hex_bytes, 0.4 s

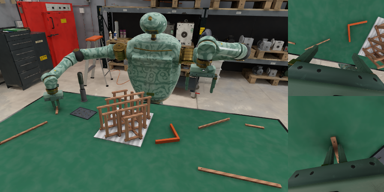R -586 615 968, 0 100 0, 93 0 36, 14. L 283 355 758, 0 100 0, -97 0 23, 110. Base. Camera 628, 1 47 88, 100 -2 0

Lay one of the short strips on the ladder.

7FB80B679800800800FF8800800800800800800000800800800
